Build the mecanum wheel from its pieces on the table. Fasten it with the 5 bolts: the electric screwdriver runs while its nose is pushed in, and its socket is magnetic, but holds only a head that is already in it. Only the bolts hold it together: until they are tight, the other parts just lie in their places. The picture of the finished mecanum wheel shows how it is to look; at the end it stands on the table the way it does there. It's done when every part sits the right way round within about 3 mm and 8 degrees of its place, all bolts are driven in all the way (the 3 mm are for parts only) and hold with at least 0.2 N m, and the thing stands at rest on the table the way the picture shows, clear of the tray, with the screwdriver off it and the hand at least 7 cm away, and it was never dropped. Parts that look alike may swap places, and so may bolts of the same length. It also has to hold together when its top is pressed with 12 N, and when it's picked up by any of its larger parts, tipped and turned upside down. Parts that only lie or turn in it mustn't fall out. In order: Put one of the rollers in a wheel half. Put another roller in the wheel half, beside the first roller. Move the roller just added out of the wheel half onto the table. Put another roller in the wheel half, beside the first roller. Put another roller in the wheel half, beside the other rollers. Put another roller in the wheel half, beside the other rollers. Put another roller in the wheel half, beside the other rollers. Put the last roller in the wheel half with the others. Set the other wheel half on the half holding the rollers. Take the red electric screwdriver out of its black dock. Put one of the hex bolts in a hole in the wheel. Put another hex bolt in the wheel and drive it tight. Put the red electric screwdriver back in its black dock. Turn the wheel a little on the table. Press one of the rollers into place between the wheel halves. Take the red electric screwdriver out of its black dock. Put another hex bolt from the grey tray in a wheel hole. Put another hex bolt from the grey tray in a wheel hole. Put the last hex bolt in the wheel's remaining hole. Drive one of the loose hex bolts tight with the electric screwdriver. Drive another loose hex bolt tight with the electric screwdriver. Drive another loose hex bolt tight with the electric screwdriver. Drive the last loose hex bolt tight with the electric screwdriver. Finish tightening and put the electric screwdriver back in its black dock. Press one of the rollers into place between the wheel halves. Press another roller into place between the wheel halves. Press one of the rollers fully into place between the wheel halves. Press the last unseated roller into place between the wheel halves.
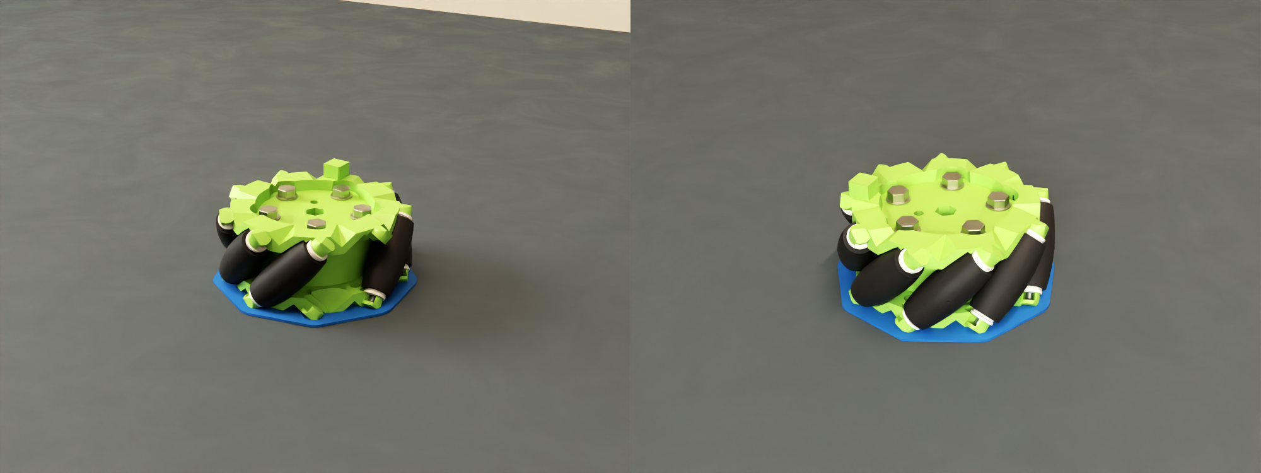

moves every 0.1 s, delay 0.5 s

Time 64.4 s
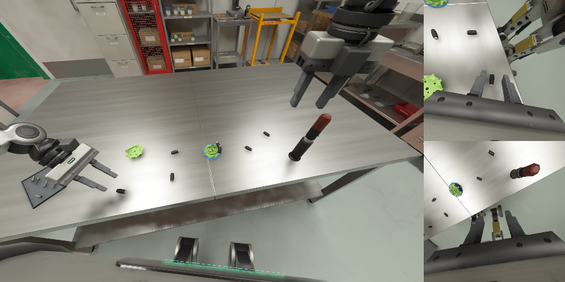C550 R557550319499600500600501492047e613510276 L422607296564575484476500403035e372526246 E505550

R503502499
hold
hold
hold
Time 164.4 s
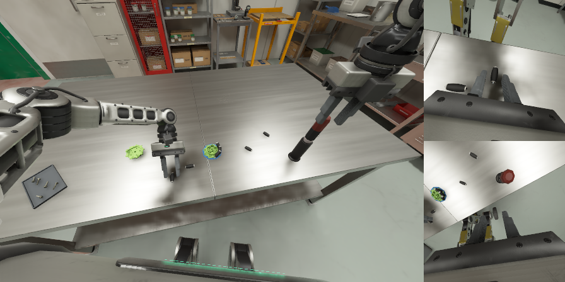C550 R574560318500600500600500492035e622516265 L464622310509571430401500488034e417544306 E505550

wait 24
L501500500500501500500
L501498500500503500492
L501497500
hold
L500499500500500500496
hold
hold
L500500500500500500492
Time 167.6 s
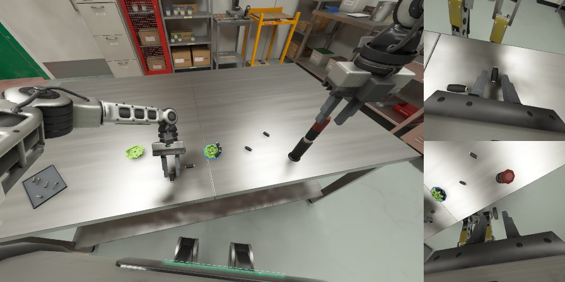C550 R574560318500600500600500492035e622516265 L464622310507570429400500490026e418544306 E505550

hold
L500500500500500500494
hold
hold
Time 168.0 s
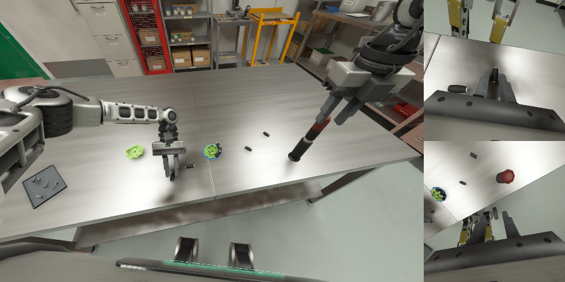C550 R574560318500600500600500492035e622516265 L464622310507570429400500490022e418544306 E505550

hold
L500500500500500500495
hold
hold
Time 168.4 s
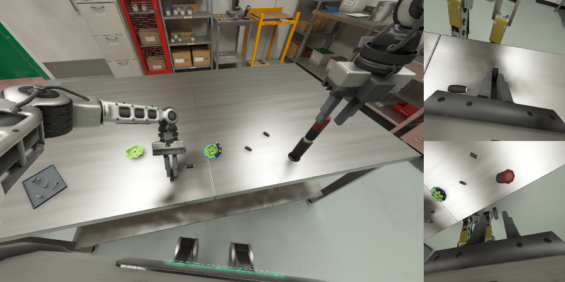C550 R574560318500600500600500492035e622516265 L464622310507570429400500490012e418544306 E505550

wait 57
L500497500
L500492501
L500485501501501500500
L501479501502503500500
L504479503504508500500
L508481507506514499500
L515487511510522498500e521484510
Re500503500 L520493514513528497500
L524497515515532496500e529487511
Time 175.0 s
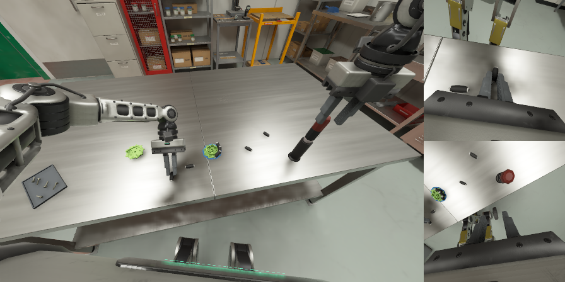C550 R574560318500600500600500492035e622516265 L464618310506571430400500491012e417542306 E505550

Re500503500 L526498517515533494500
L527497518514533491500
L528497518513533489500
L528499517512533488500
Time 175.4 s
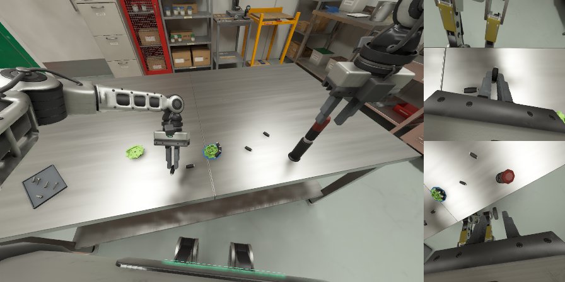C550 R574560318500600500600500492035e622516265 L468611313494577437401501511012e420536308 E505550

L529496518511534487500
L529496516508534486500
L529497515506532485500
L526502513504528486500
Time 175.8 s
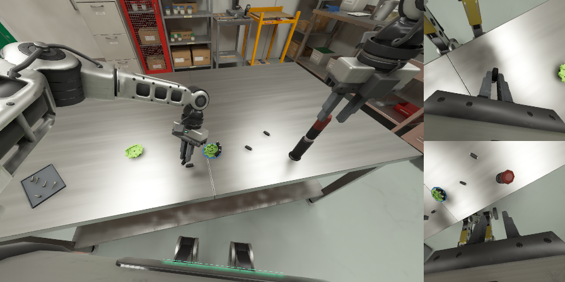C550 R574559318500600500600500492035e622516265 L479608321477590463418502557012e432529312 E505550

L521507510503523489500
L514512506502516492500e502507500
L508515502501509495500
L503516500
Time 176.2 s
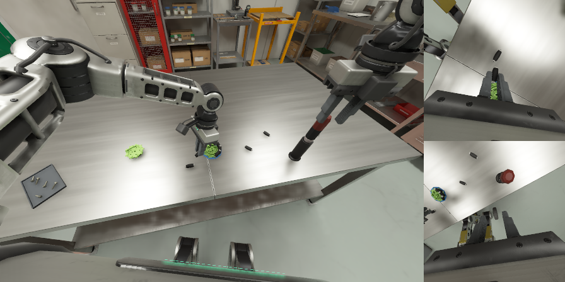C550 R574559318500600500600500492035e622516265 L491607328483598489456503590012e436527313 E505550

L500515500
L500509500
L500505499
L500502500
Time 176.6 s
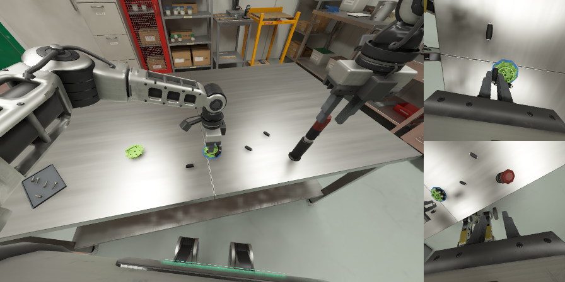C550 R574559318500600500600500492035e622516265 L500610332497600497490503599012e437531313 E505550

hold
hold
hold
hold
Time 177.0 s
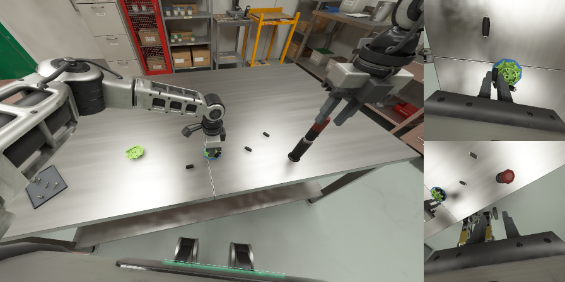C550 R574560318500600500600500492035e622517265 L501617332499600497493503600012e438535313 E505550

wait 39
L501502499
hold
L501503500
hold
L501502500
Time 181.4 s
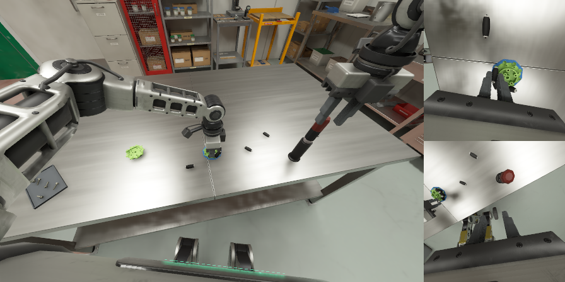C550 R574560318500600500600500492035e622517265 L501617332499600497493503600012e438535313 E505550

L500502501
L499502501
hold
L500501500
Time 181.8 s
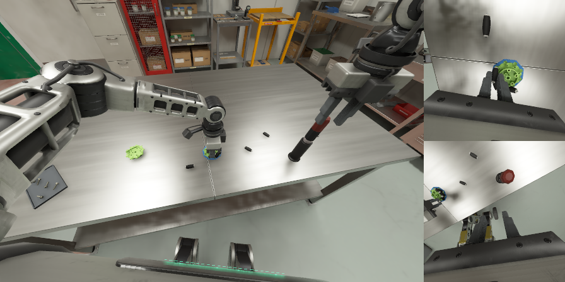C550 R574560318500600500600500492035e622517265 L501618332499600497493503600012e439536313 E505550

hold
hold
hold
hold
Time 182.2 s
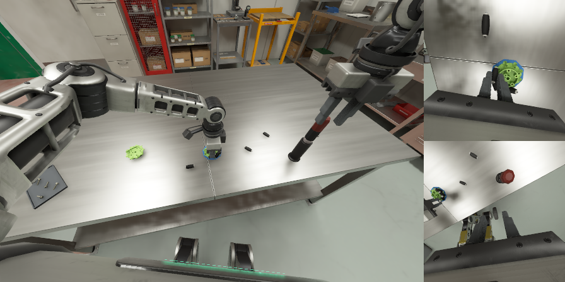C550 R574560318500600500600500492035e622517265 L501619332499600497493503600012e439536313 E505550

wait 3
L501500500500500499500
L502500500500500498500
L502501500500500496500
L501501500500500495500
L500501500500500494500
hold
L500501501500500498500
L500502501500500500500
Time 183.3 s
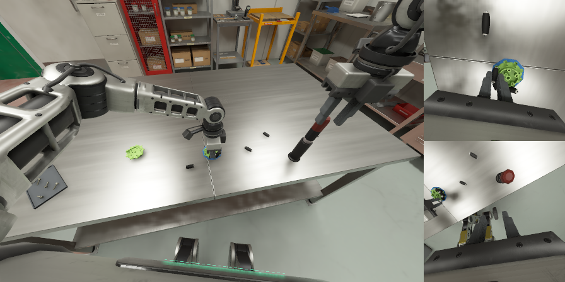C550 R574560318500600500600500492035e622517265 L502619332501600497493503600012e438536313 E505550

L499503501501500502500
L499504501501500503500
L499503501500500503500
L499503501
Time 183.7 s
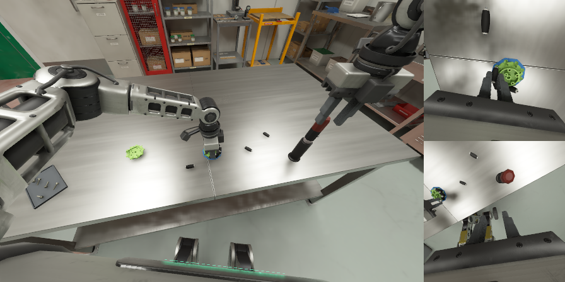C550 R574560318500600500600500492035e622517265 L502619332507600497493503600012e435537312 E505550

L499503501500500502500
hold
hold
L499503501500500500500
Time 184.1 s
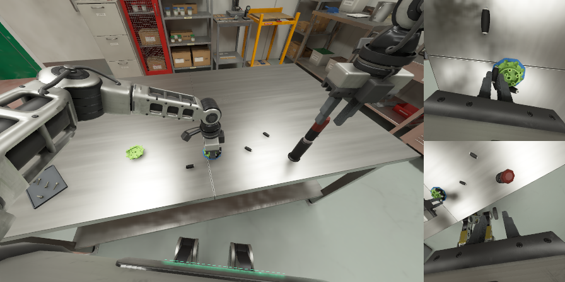C550 R574560318500600500600500492035e622517265 L502620333505600497493503600012e436538312 E505550

hold
hold
hold
hold
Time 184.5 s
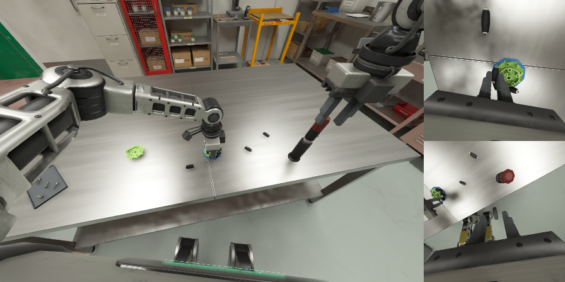C550 R574560318500600500600500492035e622517265 L502620333504600497493503600012e437538313 E505550

hold
hold
L499502501
L499501500
hold
L499501500500500501515
L499501501500500501509
L500500501500500500500
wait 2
L500496499
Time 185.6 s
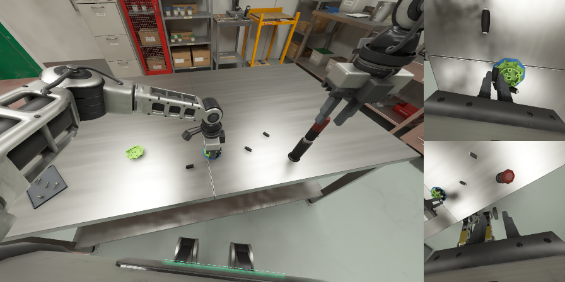C550 R574560318500600500600500492035e622517265 L502619332504600497493503600012e437537312 E505550

L501492500500500500506
L501487501
L503485503
L507486507501500501500e508490502
L511488512501500502505
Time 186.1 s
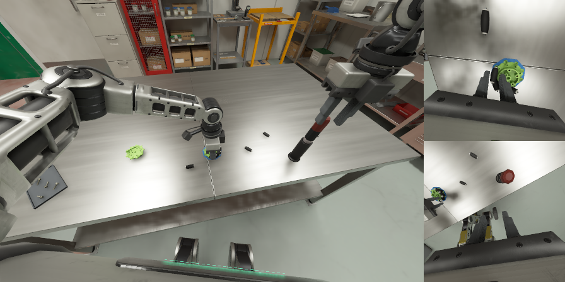C550 R574560318500600500600500492035e622517265 L502620333503600497493503600021e437538312 E505550

L513492515501500502500
L513494515502500501500
L510497511502500501500
L506498508
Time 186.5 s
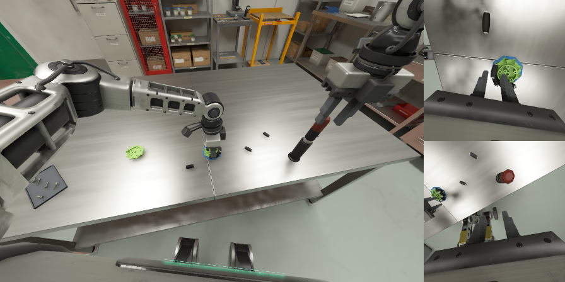C550 R574560318500600500600500492035e622517265 L502615333503600497493503600027e437535313 E505550

hold
L501500501500500500504
hold
hold
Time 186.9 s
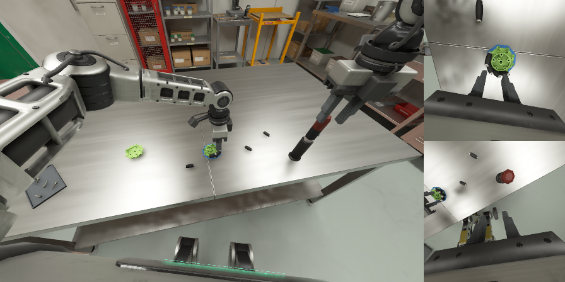C550 R574559318500600500600500492035e622516265 L508610339501600499493501600032e444532313 E505550

hold
hold
hold
L500500500500500500503
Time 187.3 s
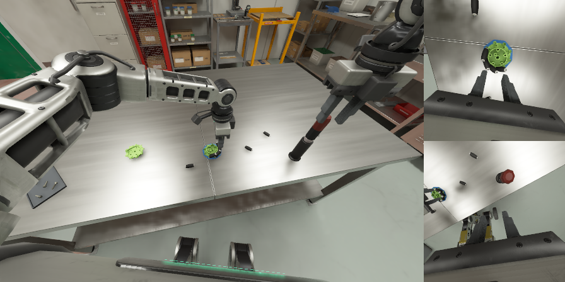C550 R574559318500600500600500492035e622516265 L509609341500600500493500600036e446532313 E505550

hold
hold
L500500500500500500494
hold
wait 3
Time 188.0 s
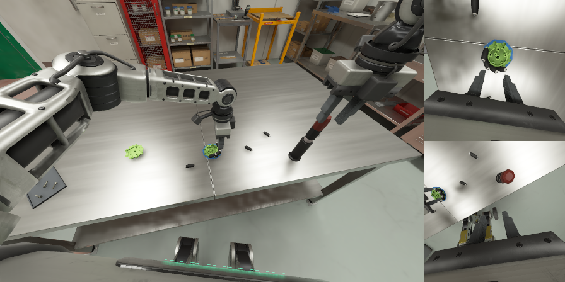C550 R574559318500600500600500492035e622516265 L509609341500600500493500600039e446532313 E505550

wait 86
L500499500
L500496500500499500500
L498493499500495501500
L495491498500489503500
L492492495499481505500
L488495493498473506500e500492500
Re500500500 L486498491497468507500
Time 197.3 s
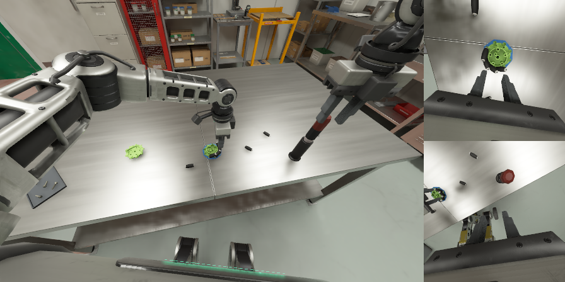C550 R574559318500600500600500492035e622516265 L509609341500600500493500600033e446532313 E505550

L485501490496465507500e499498500
Re500504500 L485503489494464507500
L485500490494463507500e496499500
L486502489492463506500
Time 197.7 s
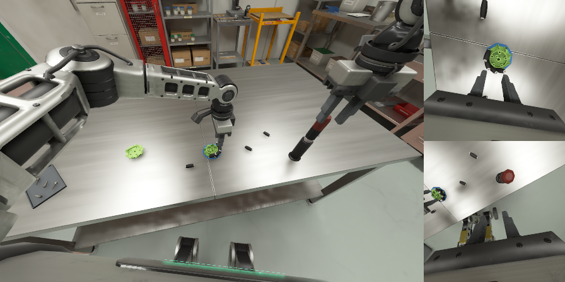C550 R574559318500600500600500492035e622516265 L507606340496600499477500597033e446530314 E505550

L487499490492463504500
L487502488492464503500
L488501488491464503500e480503498
L489501489491463501500
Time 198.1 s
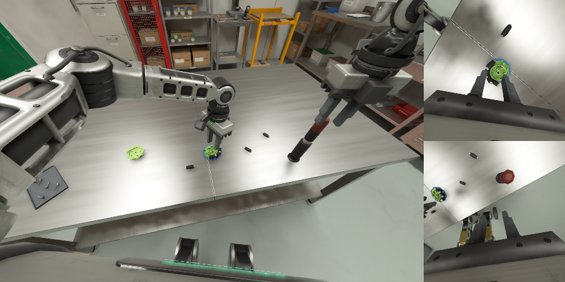C550 R574561318500600500600500492035e622517265 L501607336489599489433501574033e444531313 E505550

L490501490491463500500
L491500491491463498500
L491502491491464497500e467504491
L490502493492464497500
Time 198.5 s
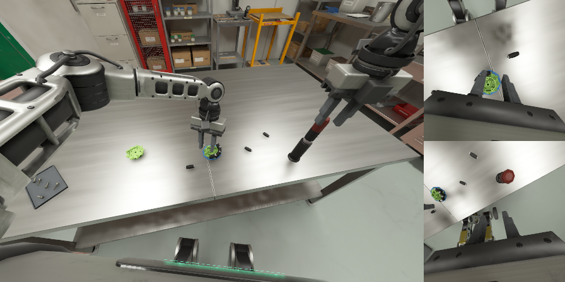C550 R574561318500600500600500492035e622517265 L495608331493596472404501528033e439532313 E505550

L490501493492463496500
L491501492493463494500
L491501493494464493500e458502476
L491500495495464492500
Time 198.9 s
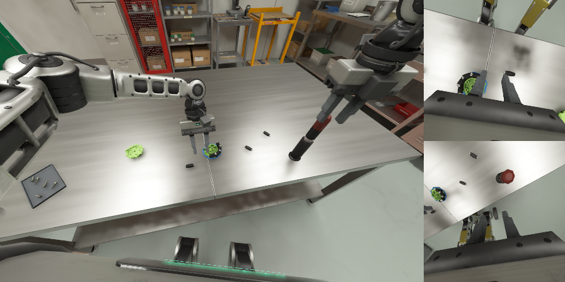C550 R574559318500600500600500492035e622516265 L491606326512591461404501473033e427533311 E505550

L490500497496463492500
L489501498497464492500
L488502498498465492500
L489505498499469492500e477497475
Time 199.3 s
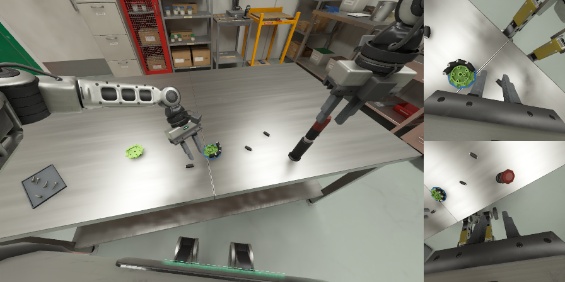C550 R574559318500600500600500492035e622516265 L487607323539585464432500427033e410535304 E505550

L492508499500476494500
L495509501500484496500
L497510500500492497500
L498508500500497499500
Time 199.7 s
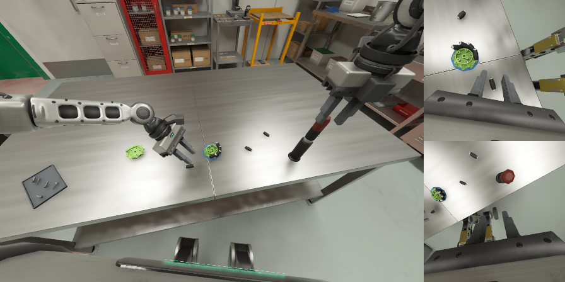C550 R574560318500600500600500492035e622517265 L483608322562577488480501402033e394536291 E505550

hold
L501501500
L500501500
hold
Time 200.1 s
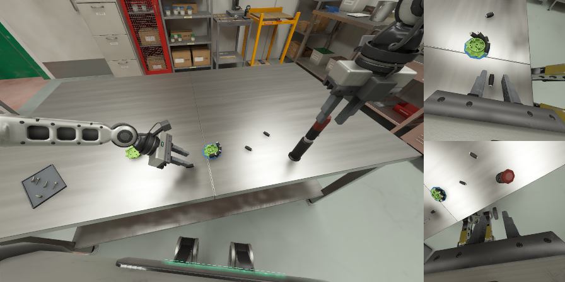C550 R574559318500600500600500492035e622516265 L479611321569571512518500402033e387535283 E505550

hold
hold
hold
hold
